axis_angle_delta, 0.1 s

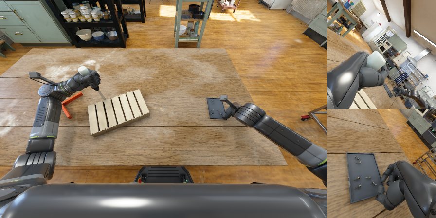R 406 -345 783, 11 13 -98, 74 -67 0, 2, tips 18 34 106, 18 60 108, 7 44 74, -10 40 66, -21 39 59. L 473 287 985, -26 -96 7, -96 25 -14, 0, tips 35 -63 103, 20 -36 70, 6 -34 70, -9 -30 66, -22 -29 65. Base. Head 0 53. Camera 104 0 1322, 53 0 -85, 0 -100 0

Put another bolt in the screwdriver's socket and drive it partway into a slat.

right position: 0.0 0.0 0.0; gripper: 0.3; thumb: 0.0 0.0 0.0; index: 0.0 0.0 0.0; middle: 0.0 0.0 0.0; ring: 0.0 0.0 0.0; little: 0.0 0.0 0.0
left position: 0.2 -0.1 -0.2; rotation: 0.94 -0.34 0.00 0.4; thumb: -0.1 -0.2 -0.1; index: 0.1 -1.0 -1.5; middle: 0.0 -1.0 -1.6; ring: -0.1 -1.3 -1.3; little: 0.0 -1.2 -1.8
base: 0.0 0.0 0.0
